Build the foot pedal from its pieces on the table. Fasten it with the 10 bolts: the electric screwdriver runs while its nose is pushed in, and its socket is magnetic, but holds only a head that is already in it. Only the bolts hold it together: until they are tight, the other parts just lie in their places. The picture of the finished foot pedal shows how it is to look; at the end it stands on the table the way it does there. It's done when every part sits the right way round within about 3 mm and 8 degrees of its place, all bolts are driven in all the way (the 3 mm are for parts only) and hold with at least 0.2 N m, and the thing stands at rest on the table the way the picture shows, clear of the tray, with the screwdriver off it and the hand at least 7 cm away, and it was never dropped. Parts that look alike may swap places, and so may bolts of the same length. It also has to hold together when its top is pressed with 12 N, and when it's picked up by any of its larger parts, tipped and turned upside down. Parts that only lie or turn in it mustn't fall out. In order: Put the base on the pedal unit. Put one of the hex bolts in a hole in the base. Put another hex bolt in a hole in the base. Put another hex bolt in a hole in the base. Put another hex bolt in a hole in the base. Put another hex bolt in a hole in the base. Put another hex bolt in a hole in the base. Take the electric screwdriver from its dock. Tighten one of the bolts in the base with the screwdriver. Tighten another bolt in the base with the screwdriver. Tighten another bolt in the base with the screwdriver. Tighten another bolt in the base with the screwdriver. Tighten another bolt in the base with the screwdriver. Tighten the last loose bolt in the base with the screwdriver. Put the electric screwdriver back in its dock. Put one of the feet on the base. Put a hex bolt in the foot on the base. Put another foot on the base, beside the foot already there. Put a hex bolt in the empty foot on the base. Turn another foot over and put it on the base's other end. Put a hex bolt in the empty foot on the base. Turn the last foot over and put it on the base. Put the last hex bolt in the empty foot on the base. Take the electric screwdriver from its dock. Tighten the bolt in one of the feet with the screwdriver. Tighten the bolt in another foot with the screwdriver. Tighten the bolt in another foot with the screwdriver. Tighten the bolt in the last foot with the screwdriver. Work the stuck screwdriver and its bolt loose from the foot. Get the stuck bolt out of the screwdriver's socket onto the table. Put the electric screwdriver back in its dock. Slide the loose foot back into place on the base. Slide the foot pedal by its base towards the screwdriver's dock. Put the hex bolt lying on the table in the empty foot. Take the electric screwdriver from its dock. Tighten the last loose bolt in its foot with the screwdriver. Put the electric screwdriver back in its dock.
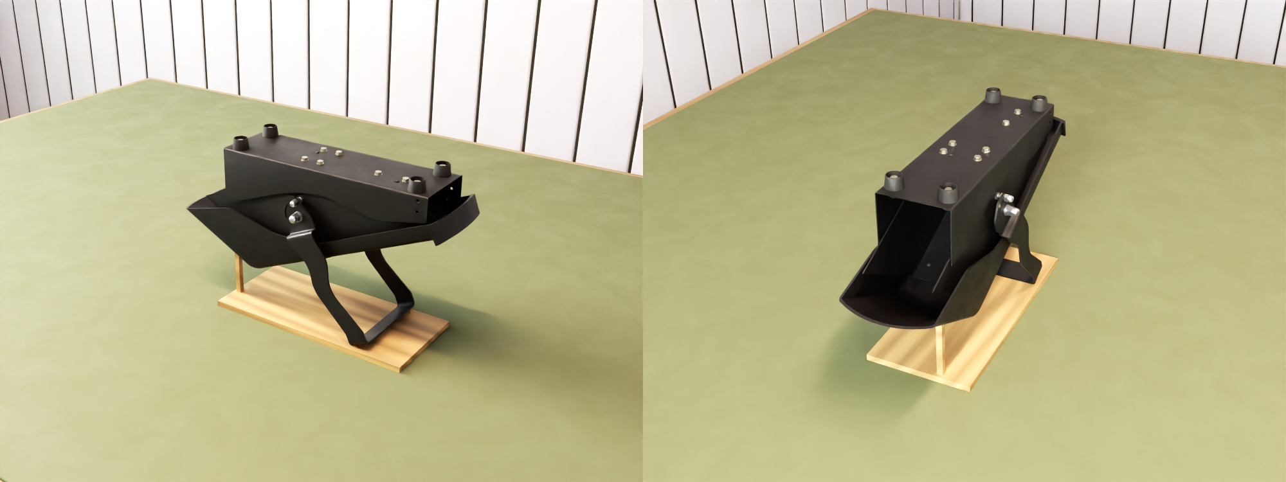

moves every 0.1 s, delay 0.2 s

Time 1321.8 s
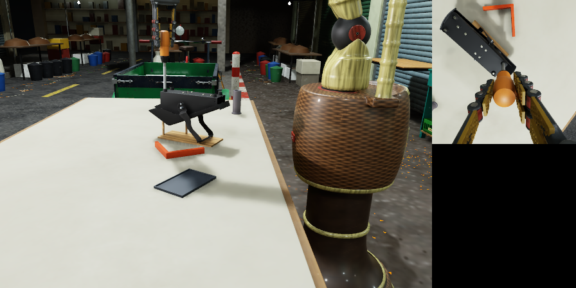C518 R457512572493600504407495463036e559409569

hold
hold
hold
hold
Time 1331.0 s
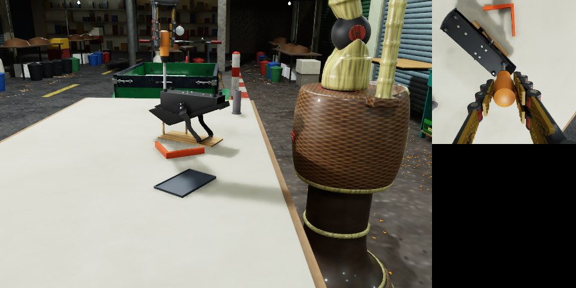C518 R457512572493600504407496463036e559409569

hold
hold
hold
hold
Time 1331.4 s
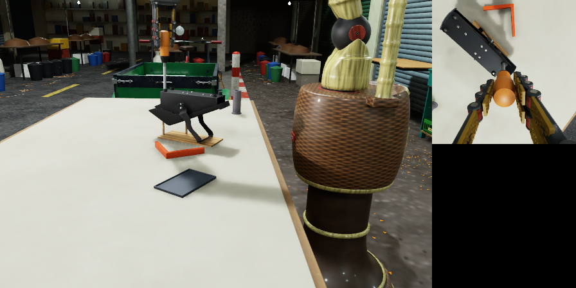C518 R457512572494600504407496463036e559409569

hold
hold
hold
hold
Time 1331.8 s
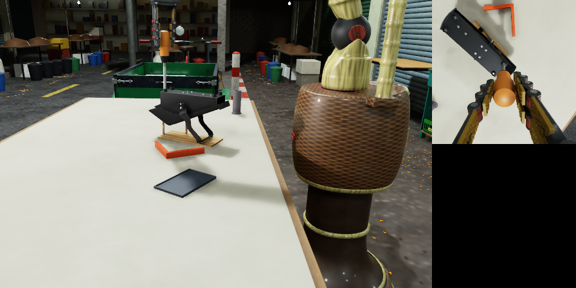C518 R457512572493600504407496463036e559409569

hold
hold
hold
hold
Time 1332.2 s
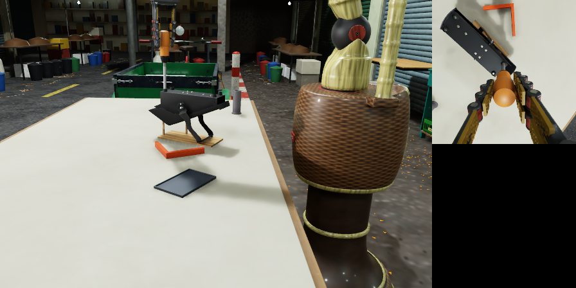C518 R457512572494600504407496463036e559409569

hold
hold
hold
hold
